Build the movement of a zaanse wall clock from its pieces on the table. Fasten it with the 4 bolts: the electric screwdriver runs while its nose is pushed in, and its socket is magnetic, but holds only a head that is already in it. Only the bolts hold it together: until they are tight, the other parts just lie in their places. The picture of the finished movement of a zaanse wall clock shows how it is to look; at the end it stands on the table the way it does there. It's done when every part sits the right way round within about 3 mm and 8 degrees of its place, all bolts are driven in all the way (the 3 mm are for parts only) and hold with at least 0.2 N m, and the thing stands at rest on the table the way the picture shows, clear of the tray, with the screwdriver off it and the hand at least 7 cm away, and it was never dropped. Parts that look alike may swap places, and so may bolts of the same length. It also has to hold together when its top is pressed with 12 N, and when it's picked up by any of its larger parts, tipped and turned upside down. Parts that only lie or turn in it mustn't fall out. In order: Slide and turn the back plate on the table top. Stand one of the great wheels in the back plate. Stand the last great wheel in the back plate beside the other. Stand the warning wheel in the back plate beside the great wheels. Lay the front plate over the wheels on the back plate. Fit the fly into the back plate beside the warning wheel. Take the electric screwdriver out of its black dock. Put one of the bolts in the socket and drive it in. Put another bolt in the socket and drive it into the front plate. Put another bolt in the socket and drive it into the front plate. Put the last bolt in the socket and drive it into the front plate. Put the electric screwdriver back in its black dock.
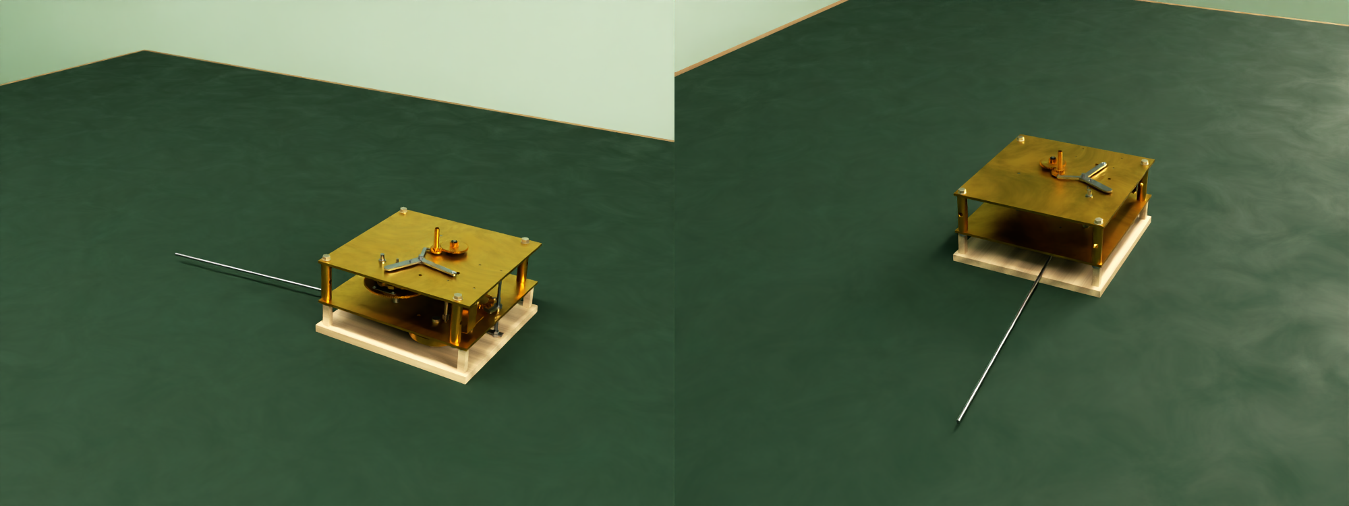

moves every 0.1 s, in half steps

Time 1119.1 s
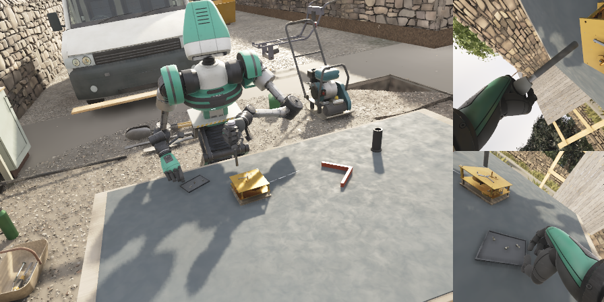C528 R420691547520598493537486408003t518534606i519560608m506543574r490540566l478539559e381679648 L488639520526502404596494526000t535435602i520462568m506463568r491468564l478469561e555655631

Lm500494489 B500438501
Ll500489486 B500437501
Li500494488 B500439501
B500442501
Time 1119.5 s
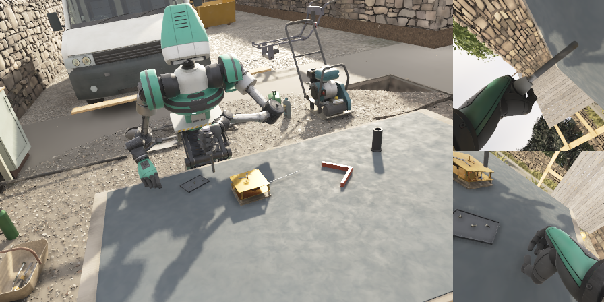C528 R396692541520598493537486408003t518534606i519560608m506543574r490540566l478539559e357679641 L464639514527502404596494526000t535435602i520462568m506463568r491468564l478469561e531655625

Lm499494489 B500446500
Lr498490491l499489486 B500453500
B500461500
B500470501
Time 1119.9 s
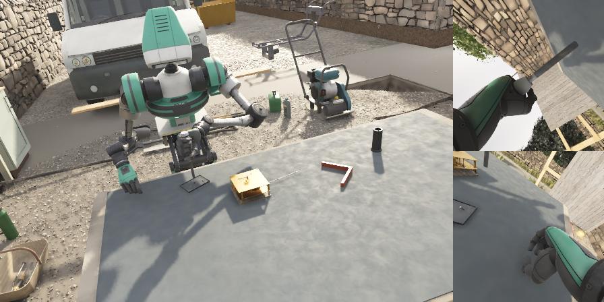C528 R377692535520598493537486408003t518534606i519560608m506543574r490540566l478539559e338679636 L445639508527502404596493526000t535435602i520462568m505463568r490468564l478469561e512655619

Li501494488r499490491 B500480501
B500490500
hold
hold
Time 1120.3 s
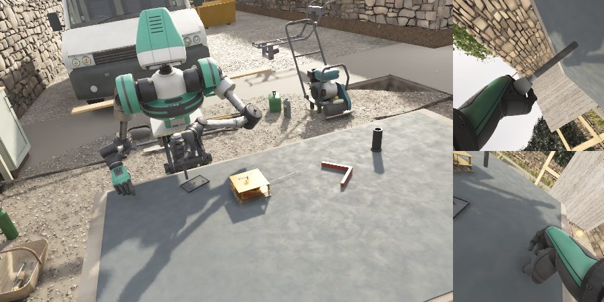C528 R372692534520598493537486408003t518534606i519560608m506543574r490540566l478539559e333679634 L440639507527502404596494527000t535435602i520462568m505463568r491468564l478469561e507655618

Lm500494489
hold
hold
hold
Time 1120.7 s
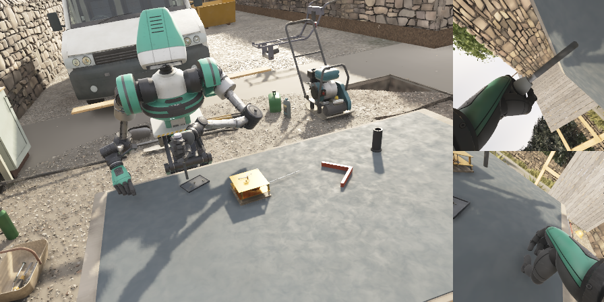C528 R372692534520598493537486408003t518534606i519560608m506543574r490540566l478539559e333679634 L440639507527502404596494527000t535435602i520462568m505463568r491468564l478469561e507655618

hold
hold
Lm501494489
hold
Li502494488
hold
Lr499490490
Lm500494489
Li501494488
hold
hold
hold
Lm499494489
hold
hold
hold
hold
hold
Li500494488
hold
Lm500494489
Li501494488
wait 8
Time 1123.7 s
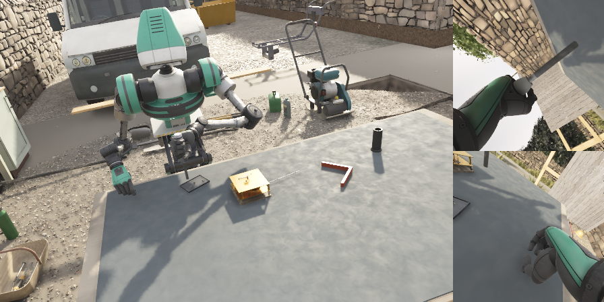C528 R372692534520598493537486408003t518534606i519560608m506543574r490540566l478539559e333679634 L440639507527502404596494527000t535435602i520462568m505463568r491468564l478469561e507655618

L506498501m501494489
L516496504502496500500
L533494508500492500500r500490491
L548494514500490500500
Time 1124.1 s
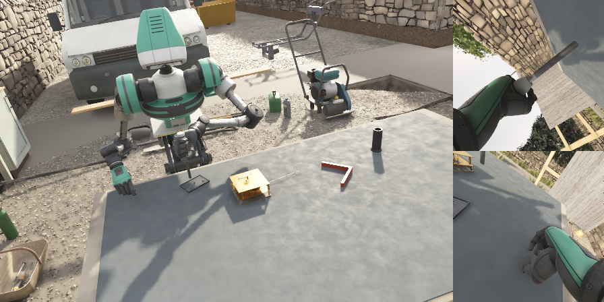C528 R372692534520598493537486408003t518534606i519560608m506543574r490540566l478539559e333679634 L445639508530502405595494530000t535435602i520462568m506463568r491468564l478469561e508655619

L570492518500486500500
L585490522502482500500m500494489
L597490523502480500500r499490491
L601490524502480500500
